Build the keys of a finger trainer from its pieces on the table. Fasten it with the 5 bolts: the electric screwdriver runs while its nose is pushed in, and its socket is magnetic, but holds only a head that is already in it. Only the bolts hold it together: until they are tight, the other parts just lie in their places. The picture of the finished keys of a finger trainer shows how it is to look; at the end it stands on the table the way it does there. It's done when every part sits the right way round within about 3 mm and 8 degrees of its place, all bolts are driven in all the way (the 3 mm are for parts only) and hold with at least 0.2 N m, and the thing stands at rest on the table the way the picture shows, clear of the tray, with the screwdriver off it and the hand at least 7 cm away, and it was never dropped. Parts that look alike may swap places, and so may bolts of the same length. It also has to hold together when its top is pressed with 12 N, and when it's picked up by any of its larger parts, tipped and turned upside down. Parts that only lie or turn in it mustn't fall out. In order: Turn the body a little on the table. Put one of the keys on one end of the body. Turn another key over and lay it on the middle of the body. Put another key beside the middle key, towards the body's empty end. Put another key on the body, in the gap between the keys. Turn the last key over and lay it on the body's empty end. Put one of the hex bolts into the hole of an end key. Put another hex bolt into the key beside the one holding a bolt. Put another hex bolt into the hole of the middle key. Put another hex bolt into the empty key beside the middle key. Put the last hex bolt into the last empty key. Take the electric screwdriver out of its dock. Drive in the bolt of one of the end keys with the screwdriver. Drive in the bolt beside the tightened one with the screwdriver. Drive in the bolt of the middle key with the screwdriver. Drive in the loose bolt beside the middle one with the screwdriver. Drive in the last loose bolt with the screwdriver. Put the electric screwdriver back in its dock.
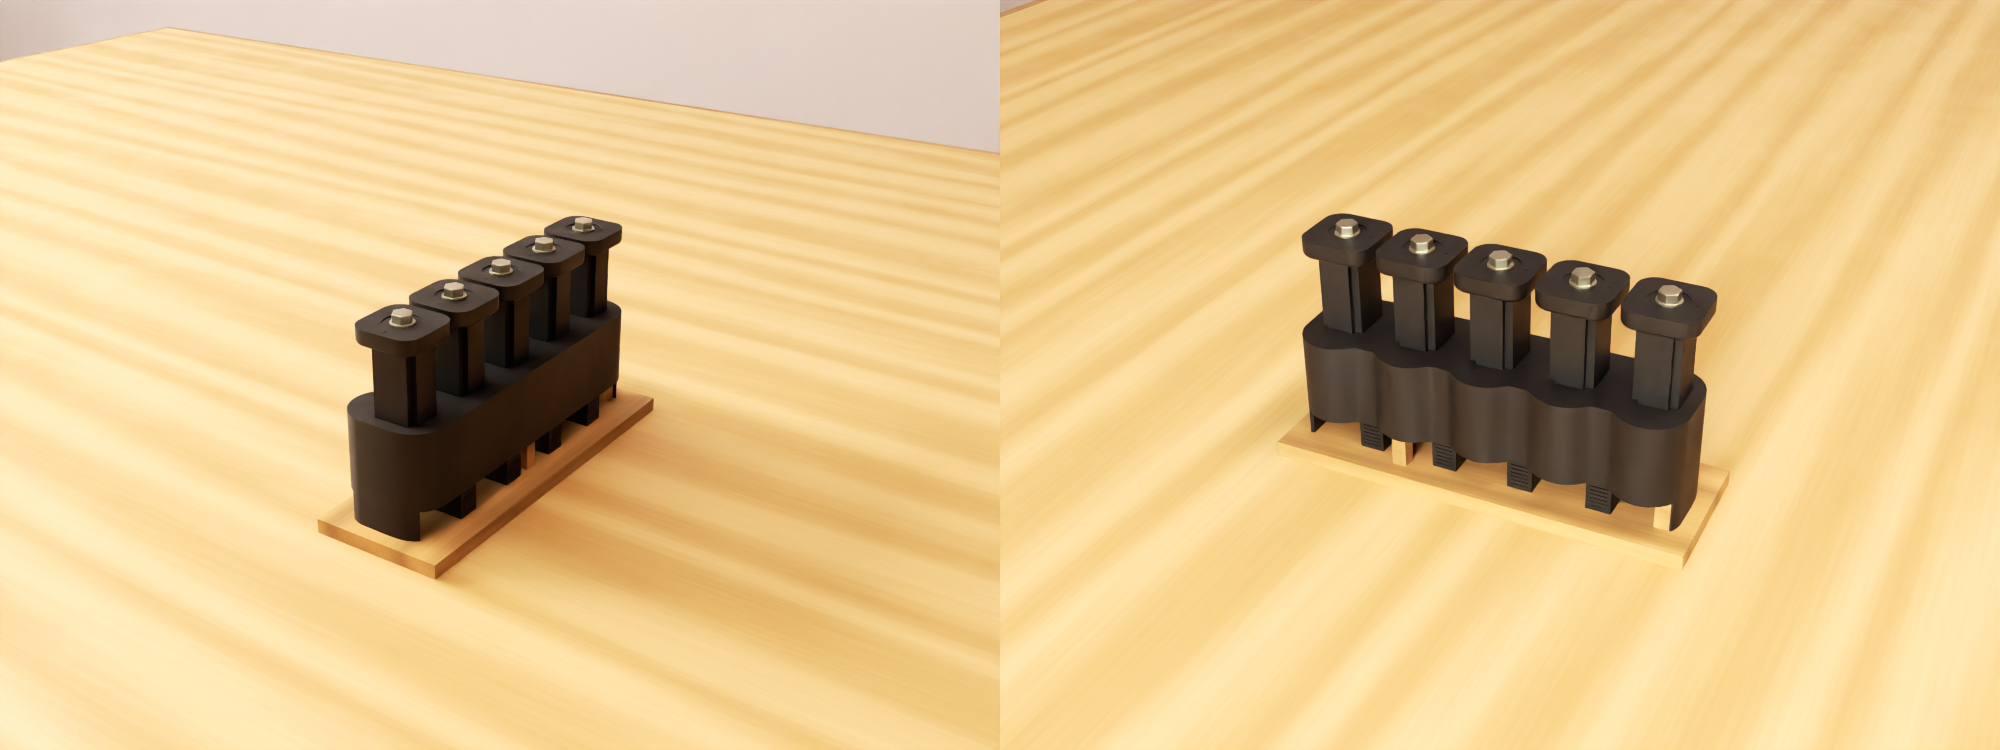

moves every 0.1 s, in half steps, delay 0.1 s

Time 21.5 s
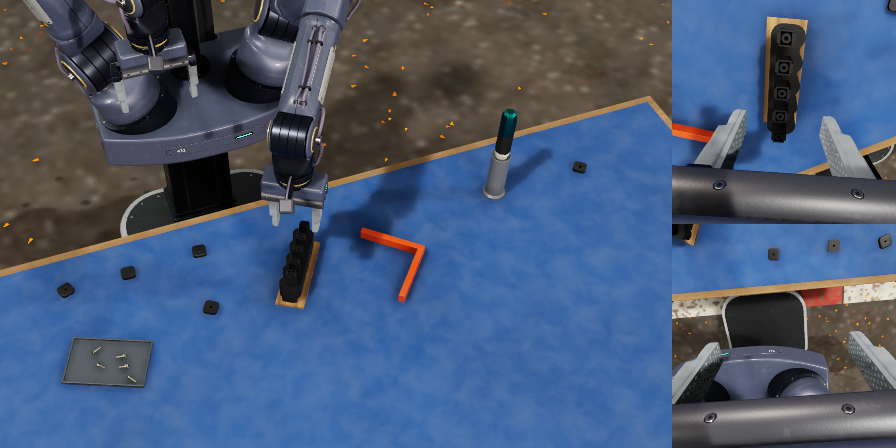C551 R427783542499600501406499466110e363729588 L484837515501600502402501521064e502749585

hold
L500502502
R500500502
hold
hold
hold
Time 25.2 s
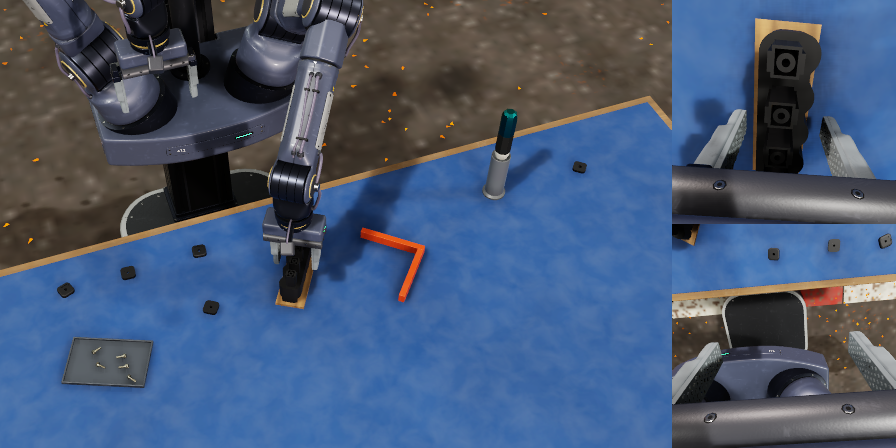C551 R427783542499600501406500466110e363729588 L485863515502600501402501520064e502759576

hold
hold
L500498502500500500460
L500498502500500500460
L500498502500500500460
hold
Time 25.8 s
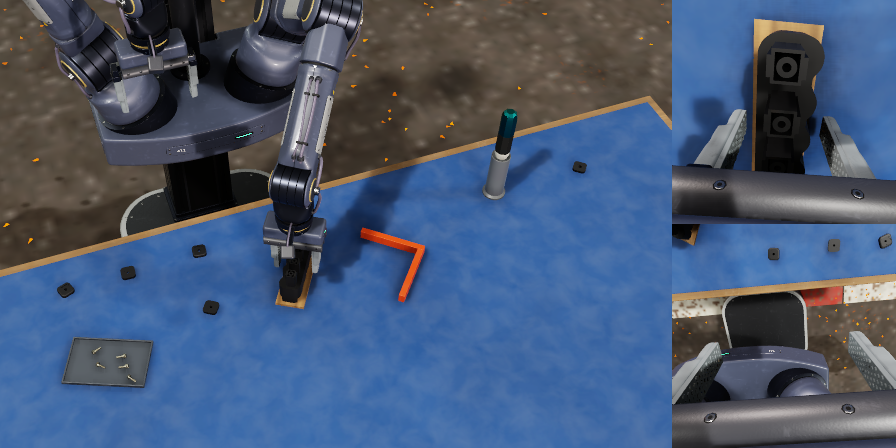C551 R427783542499600501406500466110e363729588 L485864515502600501402501520058e502759576

L500498502500500500460
L498498502500500500490
L498498502500500500490
L498498502500500500490
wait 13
L500496502
L500492502
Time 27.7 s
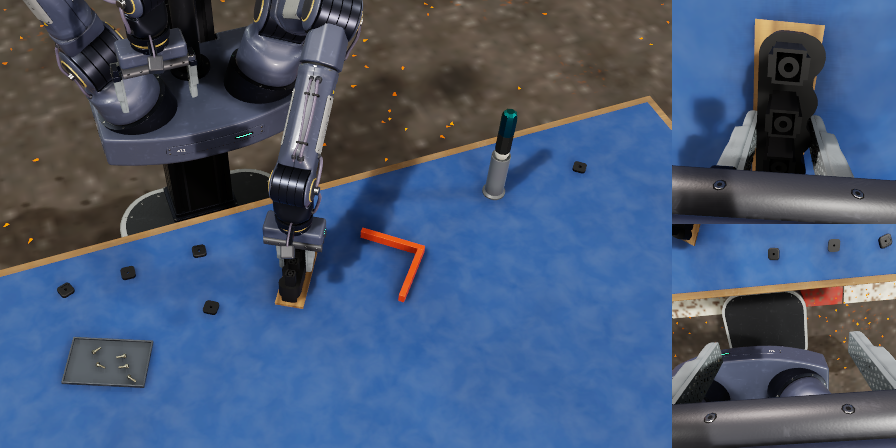C551 R427783542499600501406500466110e363729588 L485864515502600501402501520041e502759576

L500484502
L500476502
L500468502
L498464502
L496464506500504500500
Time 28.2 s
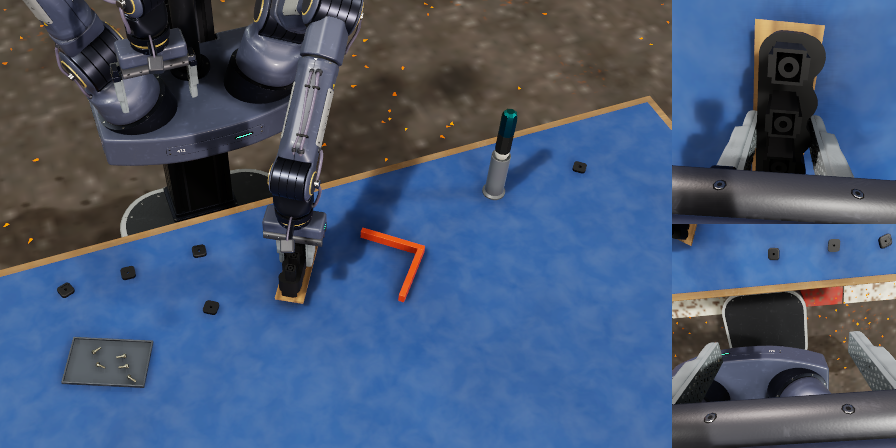C551 R427783542499600501406500466110e363729588 L485858515502600501402501520041e502756578

L497466508500510500500
L495470514500522500500
L494476521500534500500
L490488527500546502500
L490504527500554500500
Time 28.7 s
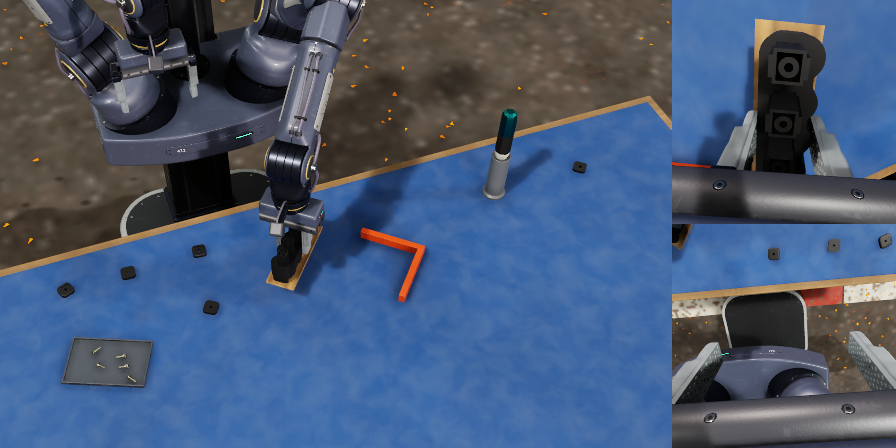C551 R427783542499600501406500466110e363729588 L483852519501600501409501542041e504753582

L490518521500552500500
L493526515500546500500
L497530510500534500500
L498528506498520500500
L498524504500510500500
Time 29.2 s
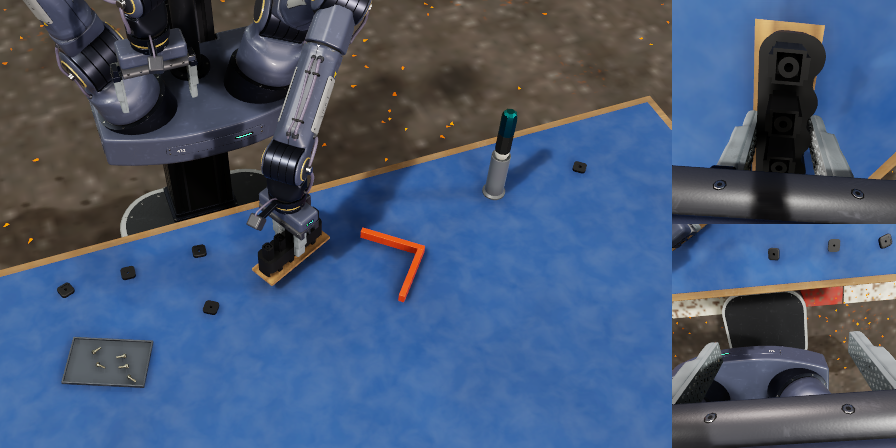C551 R427783542499600501406500466110e363729588 L482858522502600501429501571041e506754582

L500520502
L500514502
L500508502
hold
hold
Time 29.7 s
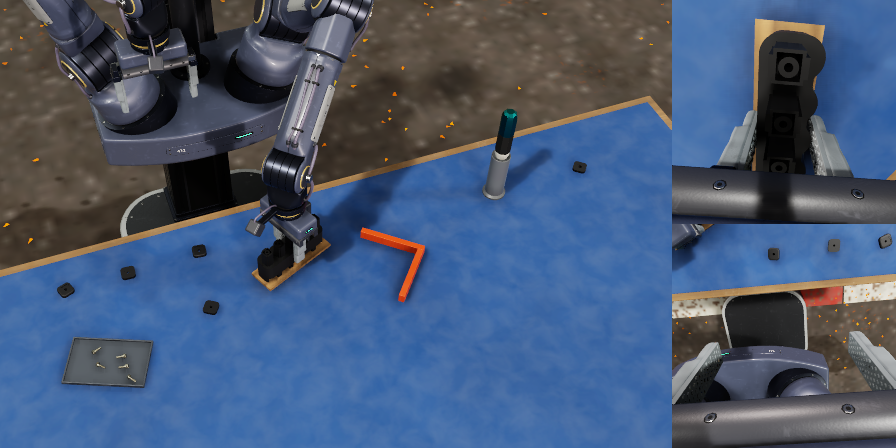C551 R427783542499600501406500466110e363729588 L482863523502600501431501572041e506757580

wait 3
L500498502
L500500502
L500504502
L500506502
L500504502
L500504502
L500498502
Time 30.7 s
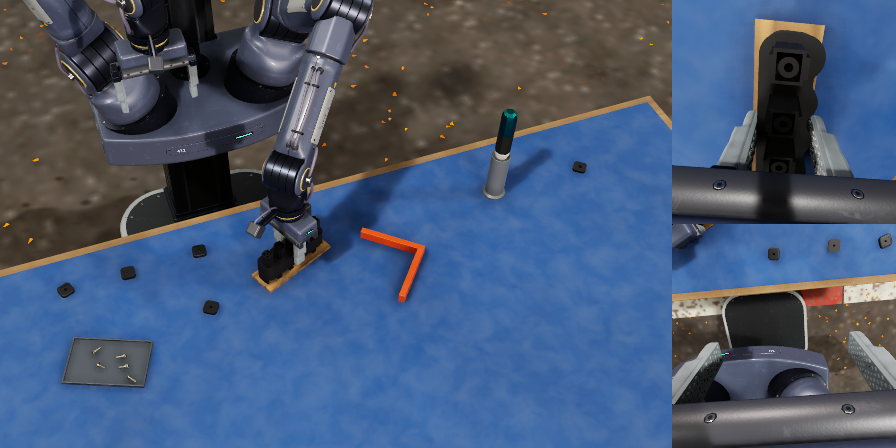C551 R427783542499600501406500466110e363729588 L482864523502600500431501572041e506757579

hold
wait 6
L500498502500500500521
hold
hold
hold
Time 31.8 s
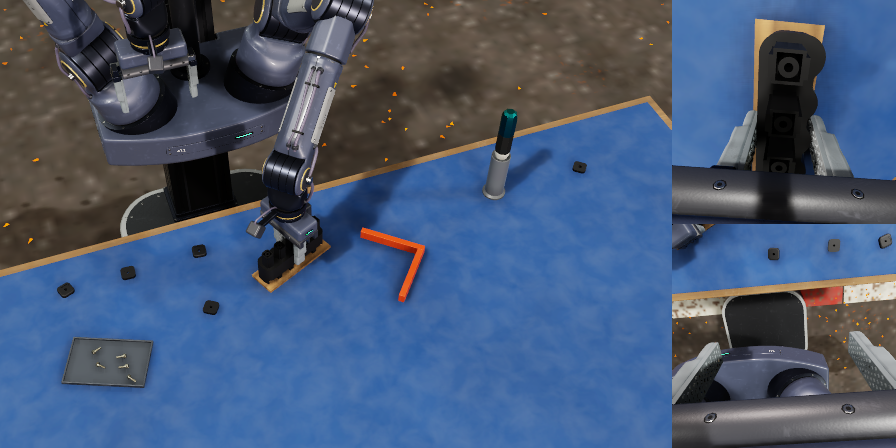C551 R427783542499600501406500466110e363729588 L482864523501600501431501572043e506757579

hold
hold
L500496502
L500488502
L498472502
L498450502
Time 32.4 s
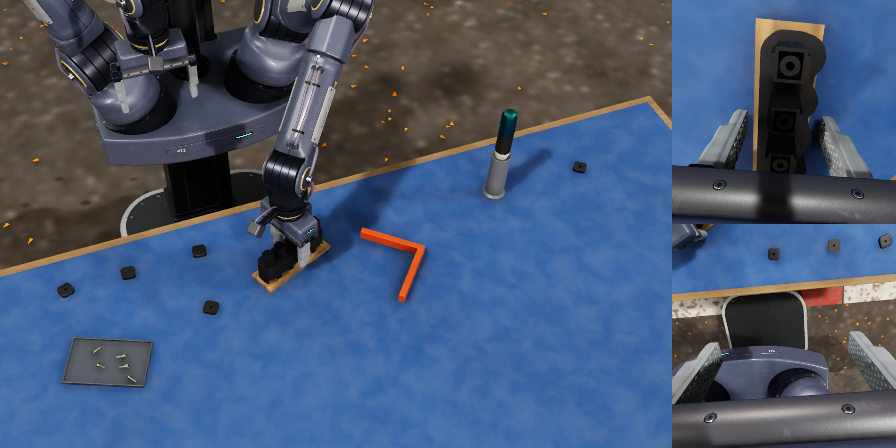C551 R427783542499600501406500466110e363729588 L482863523502600501431501572062e506756580

L498428502
L500414500
L500414500
L500434500
L500460502
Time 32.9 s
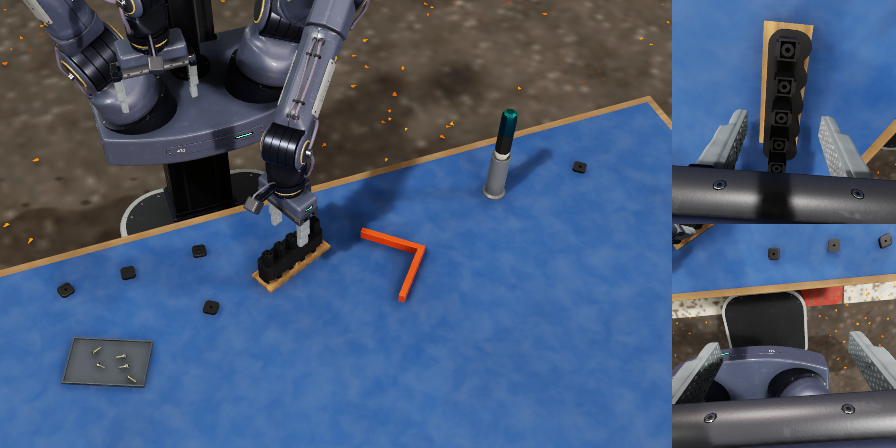C551 R427783542499600501406500466110e363729588 L482844523502600500431501572062e506749588

L500482502
hold
hold
hold
L500498502
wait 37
B500502500
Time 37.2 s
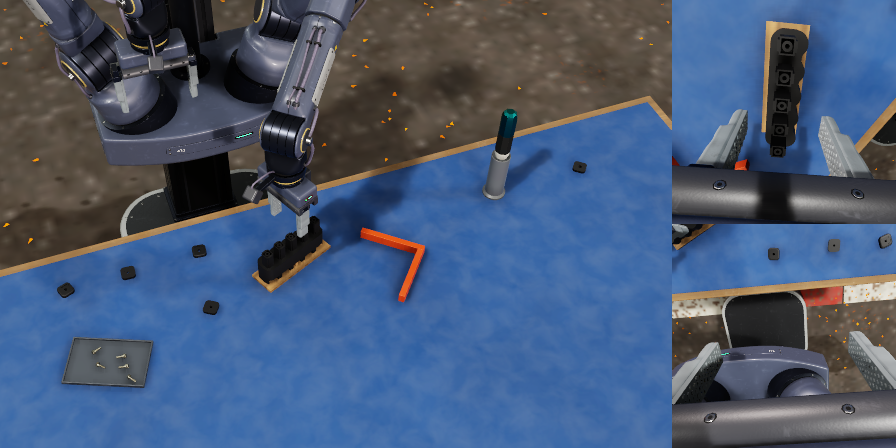C551 R427783542499600501406500466110e363729588 L482840523502600501431501572062e506748589

B500511500
B500526500
B500541500
B500551500
B500552500
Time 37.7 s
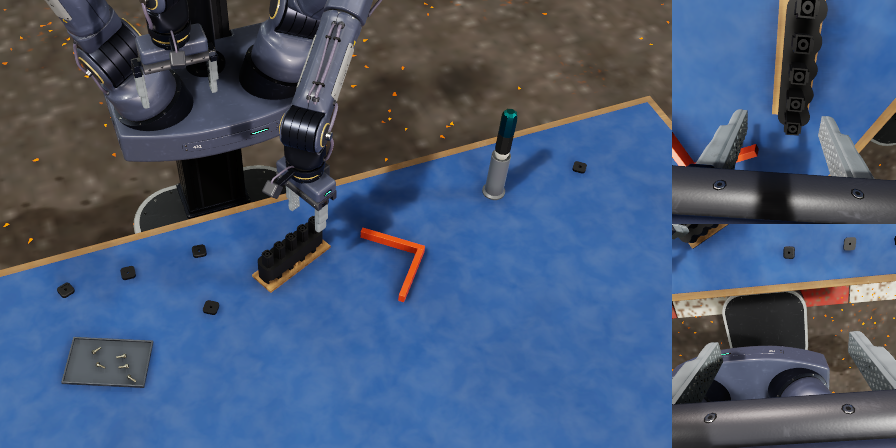C551 R441783547499600501406500466110e378729593 L496840528502600501431501572062e521748594

B500547499
B500536499
B500518500
hold
hold
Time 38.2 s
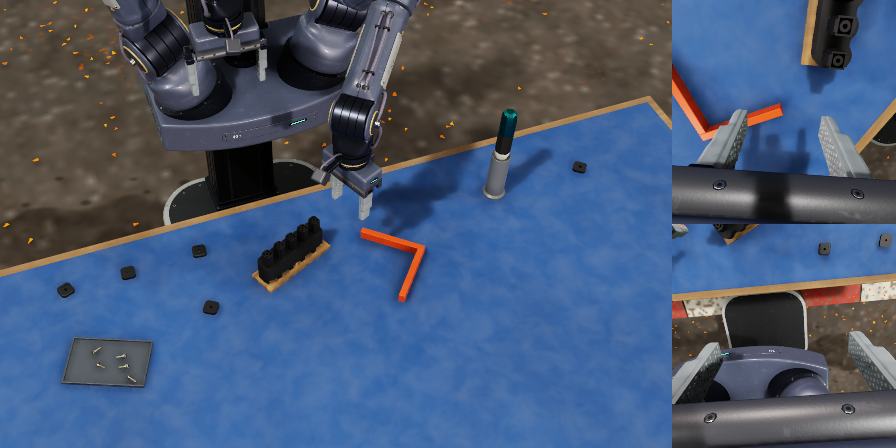C551 R456783553499600501406499466110e391729598 L511840533501600500431500572062e534748599

hold
hold
hold
hold
hold
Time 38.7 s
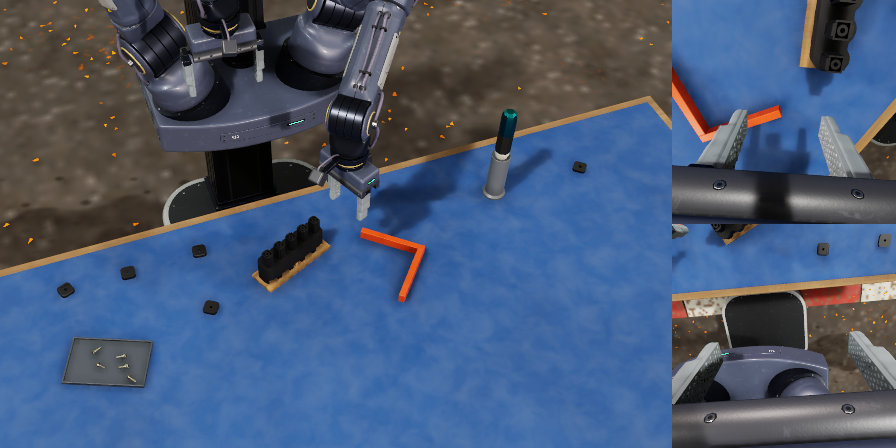C551 R454783552499600501406500466110e391729598 L510840533502600501431501572062e534748599

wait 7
L505498510
L512500521500498500482
L523500540
L535498559500496500500
L546498577500494500500
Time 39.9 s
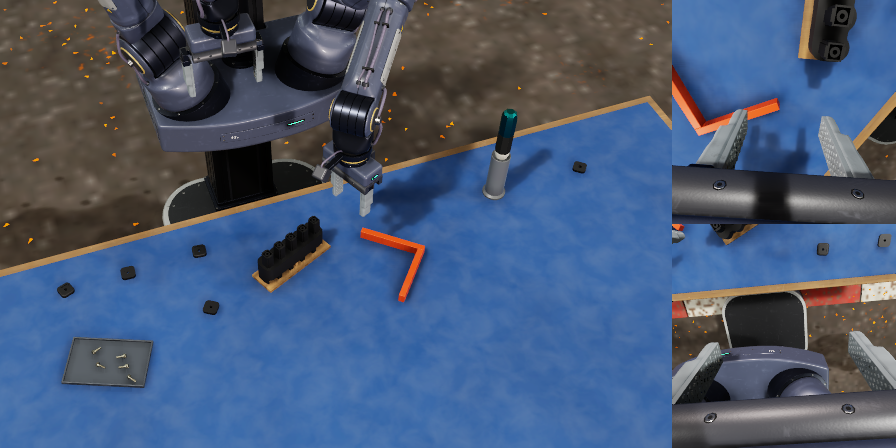C551 R454783552499600501406500466110e391729598 L513841538502600501430501572062e537745605

L553498588500494500500
L558498596500494500500
L556498596500494500500
L556498596500494500500
L556498594502494500500
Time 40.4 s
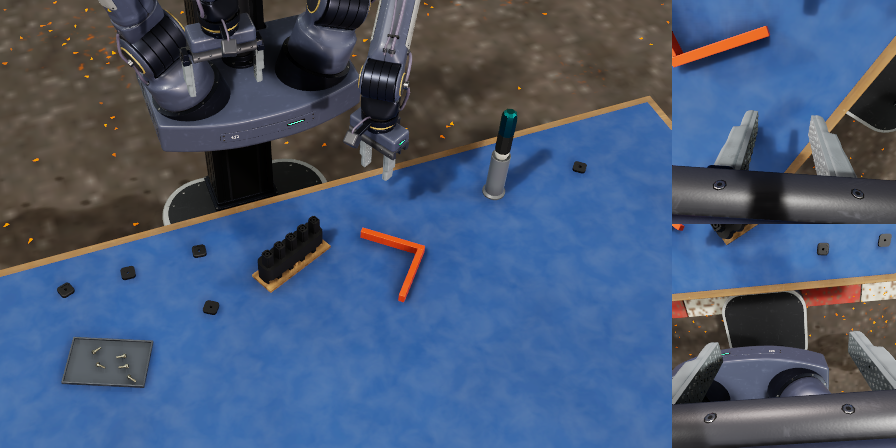C551 R454783552499600501406500466110e391729598 L527840561501600500426501568044e542736626

L556498594502492500500
L556498594502492500500
L558500592500494500500
L559502589500494500500
L569502585500494500500
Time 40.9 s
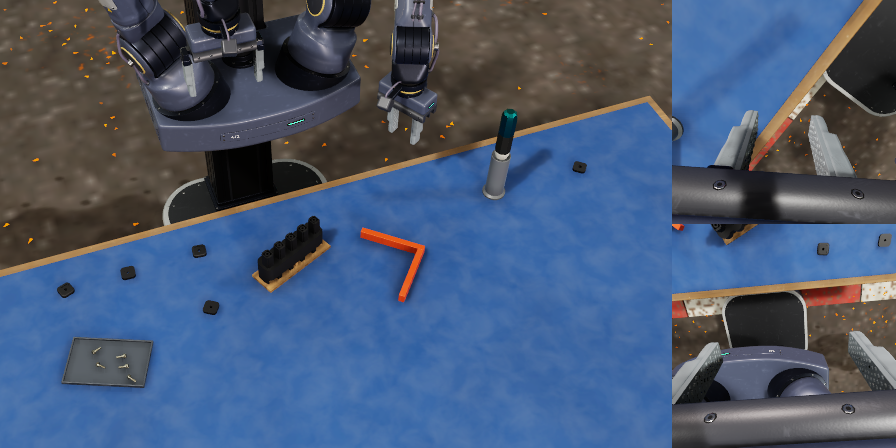C551 R454783552499600501406500466110e391729598 L542840585501600500423501563044e540732647

L580502574502494500500
L591506557502492500500
L602508544500492498500
L602510524500494498500
L605512506500494498500
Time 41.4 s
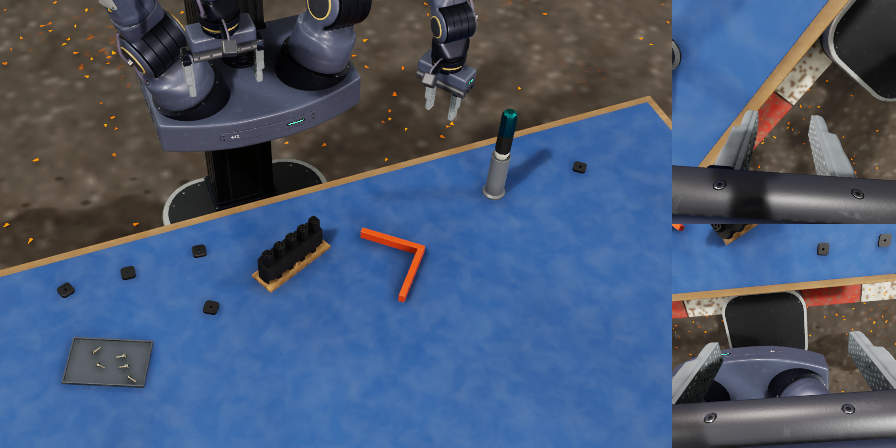C551 R455783552499600501406500466110e391729598 L562842600500600501419500559044e539731653

L603516490502494500500
L607516481500492500500
L606518475500492498500
L602516474500494498500
L602516474500494498500
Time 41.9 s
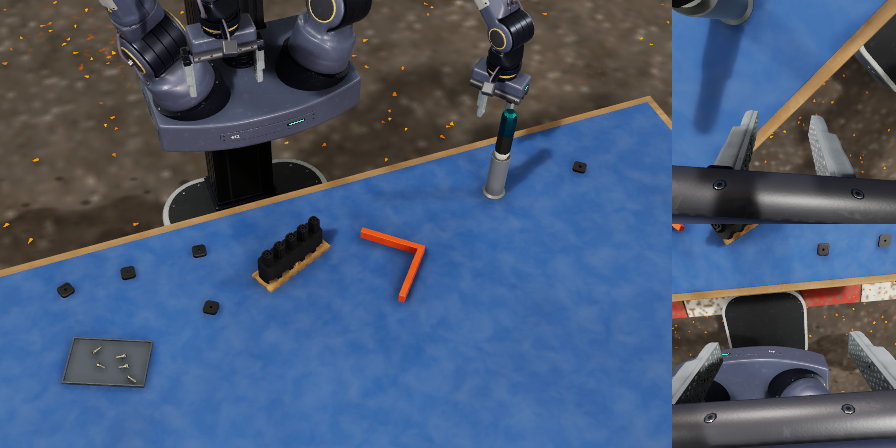C551 R455783552499600501406499466110e391729598 L592847597500600501415500553044e554740640

L604516473500494498500
L602516474500494498500
L604518471498492498500
L602522472
L598530472500494498500
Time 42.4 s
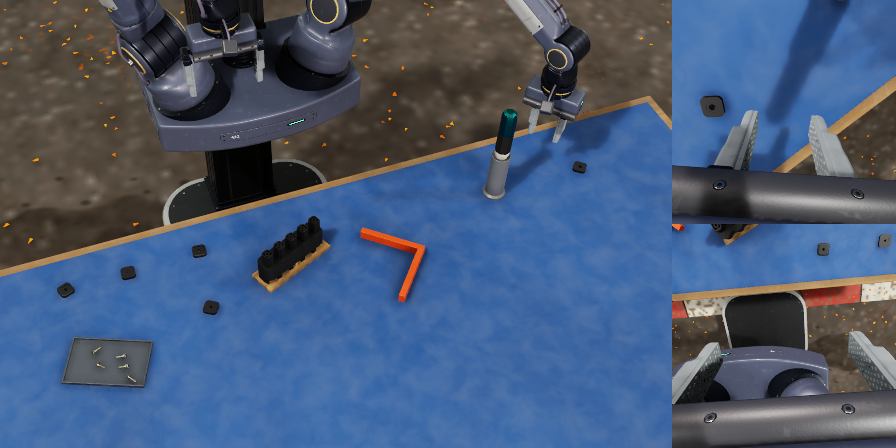C551 R455783552499600501406499466110e391729598 L617851590500600501413500549044e565751632

L580536477
L555540484
L529534492
L510526495
L500512500
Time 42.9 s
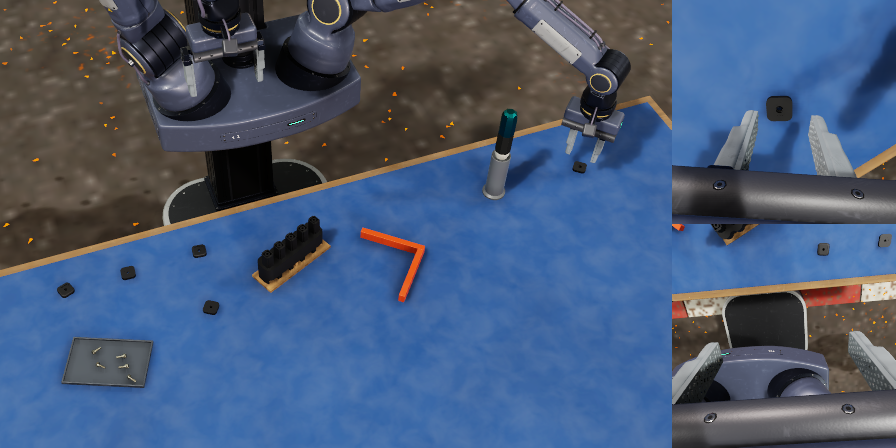C551 R455783552499600501406499466110e391729598 L635861585500600502411500546044e576770623

hold
hold
hold
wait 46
L498498500500498500500
L498498500500494500500
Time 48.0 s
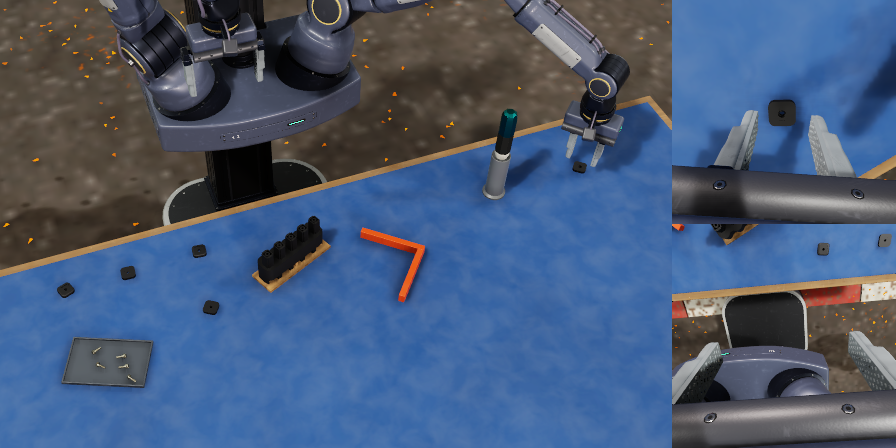C551 R455783552499600501406499466110e391729598 L635862585501600502411500546044e576770623

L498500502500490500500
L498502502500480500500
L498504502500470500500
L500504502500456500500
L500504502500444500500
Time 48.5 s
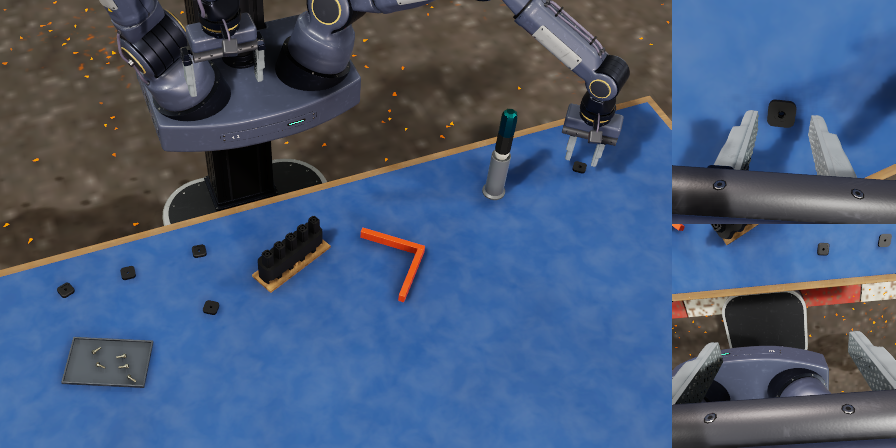C551 R455783552499600501406499466110e391729598 L635863585501600502405500530044e576771623

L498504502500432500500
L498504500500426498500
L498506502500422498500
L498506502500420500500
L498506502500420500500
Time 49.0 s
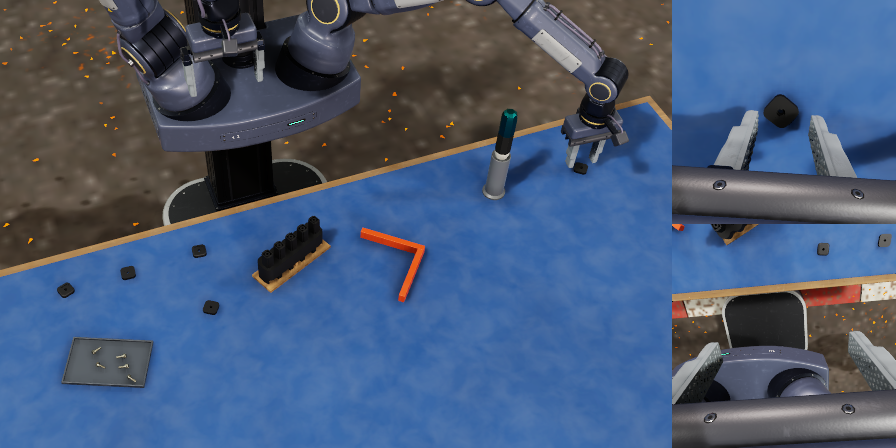C551 R455783552499600501406499466110e391729598 L635865585501600502406501467044e575771620

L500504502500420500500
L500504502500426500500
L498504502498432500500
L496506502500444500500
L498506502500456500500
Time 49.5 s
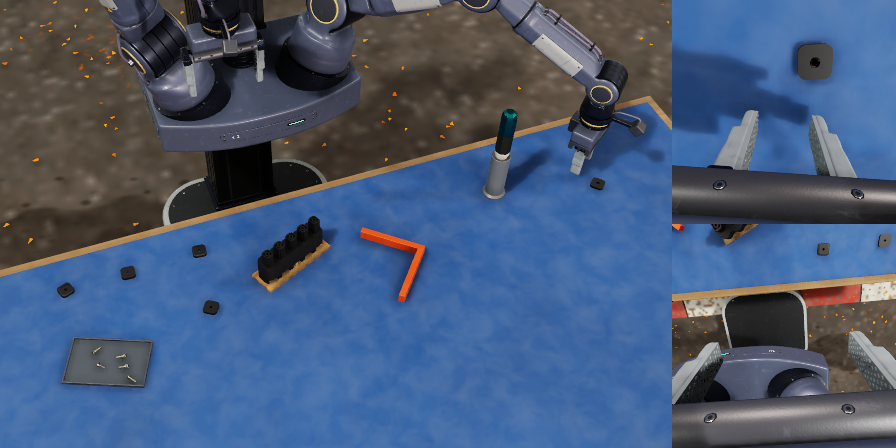C551 R455783552499600501406499466110e391729598 L636867585499600502450501414044e574772616

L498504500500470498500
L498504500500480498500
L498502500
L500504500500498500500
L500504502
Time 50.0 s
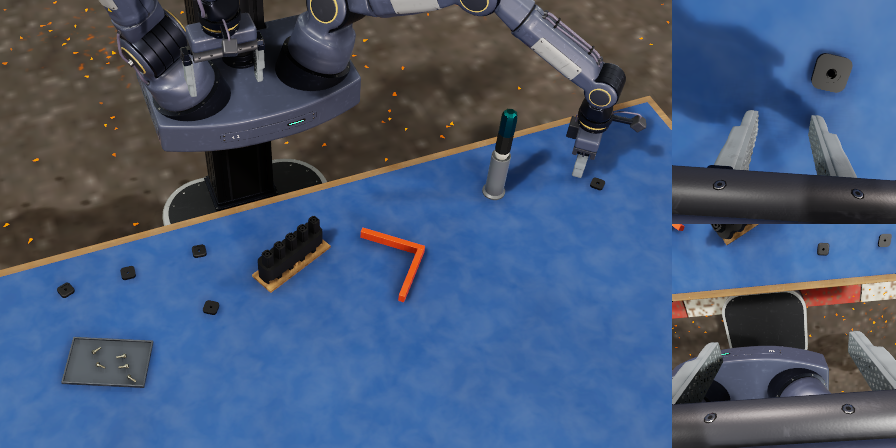C551 R455783552499600501406499466110e391729598 L636869585500600502464502407044e574773615

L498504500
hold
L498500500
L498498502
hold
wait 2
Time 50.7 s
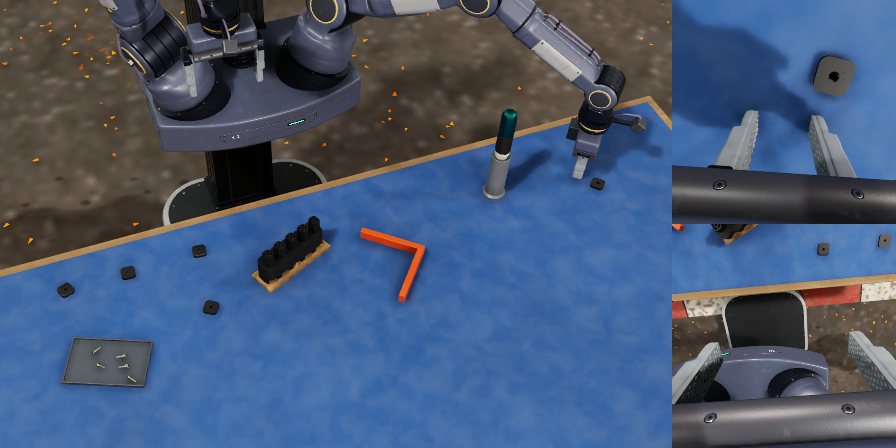C551 R455783552499600501406499466110e391729598 L636870585500600502464502407044e574774614

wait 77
L498492500
L498478500
L500470498
L505476492
L510486479
L519488466
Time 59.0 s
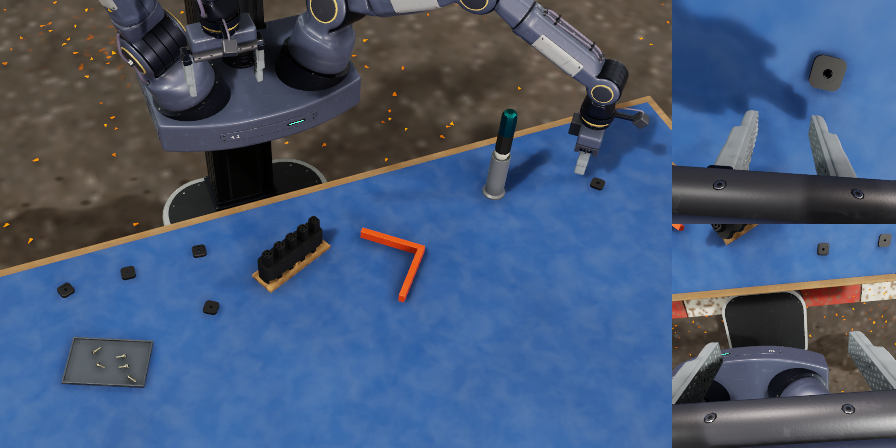C551 R455783552499600501406499466110e391729598 L637866584500600502464502407044e574773614

L523484460
L523484462
L519486466
L512490479
L507494487
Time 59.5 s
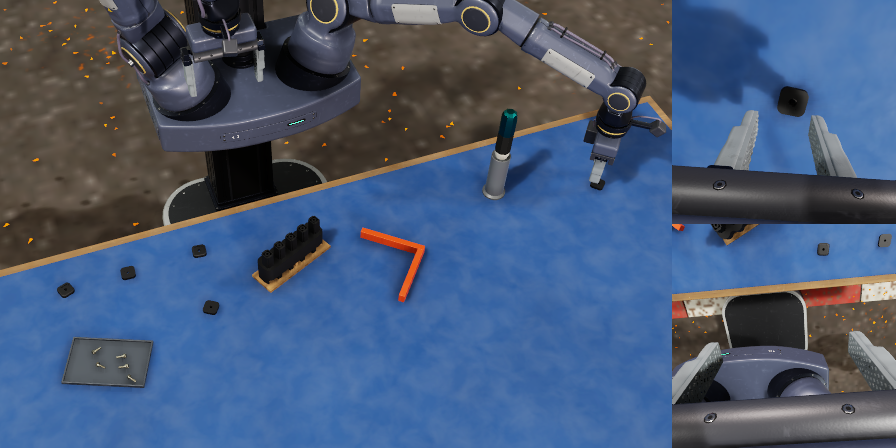C551 R455783552499600501406499466110e391729598 L642863575500600502464502407044e576783610

L502496496
hold
hold
hold
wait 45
L498502500500502500500
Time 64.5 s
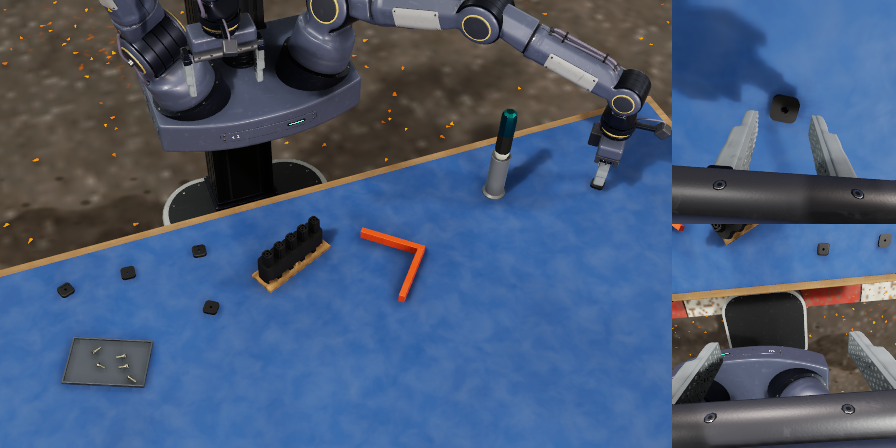C551 R455783552499600501406499466110e391729598 L643862573500600502464502407044e577786609

L498512500500508500500
L498522500500514500500
L498530500498518500500
L498530500498516500500
L498522502
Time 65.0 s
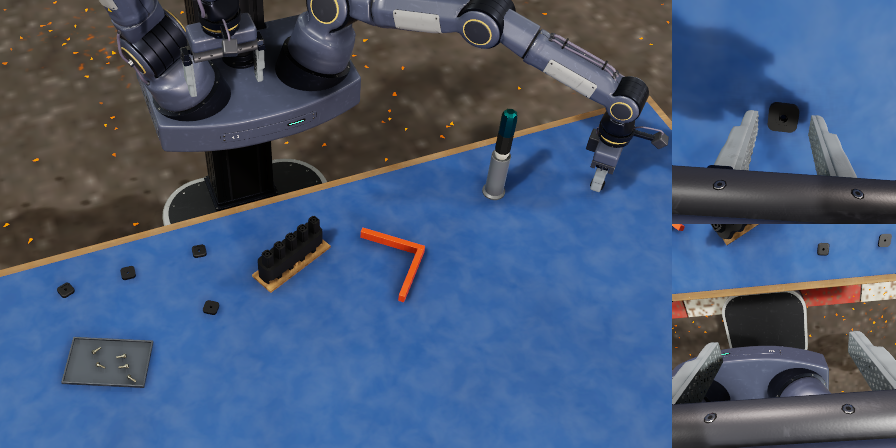C551 R455783552499600501406499466110e391729598 L643868573499600502454501411044e578789609

L498512500
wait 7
L496498500500500500460
L496498502500500500460
L498498502500500500460
hold
